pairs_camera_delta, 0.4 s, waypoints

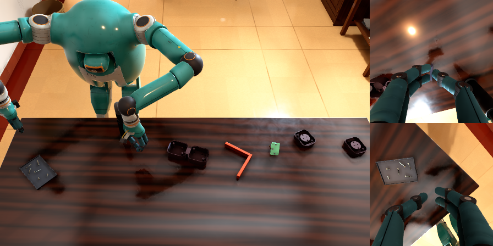R -693 19 1300, 0 64 77, -68 -56 46, 14, tips 0 -16 145, 12 15 146, -12 15 147. L -195 96 1300, 6 67 74, -88 -32 36, 0, tips 0 9 146, 12 -8 146, -12 -8 147. Base. Camera 1935, 1 -64 -77

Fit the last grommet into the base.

R: position x=+0 y=+0 z=+0 grip=-1 thumb thumb_x=+0 thumb_y=+0 thumb_z=+0 index index_x=+0 index_y=+0 index_z=+0 middle middle_x=+0 middle_y=+0 middle_z=+0 | L: position x=+157 y=-1 z=+1 rotation rx=+0.4 ry=-2.9 rz=-3.2 thumb thumb_x=+0 thumb_y=-8 thumb_z=-3 index index_x=+0 index_y=+4 index_z=-2 middle middle_x=+0 middle_y=+5 middle_z=-2 | base forward=+0 left=+0 turn_left=+0.0
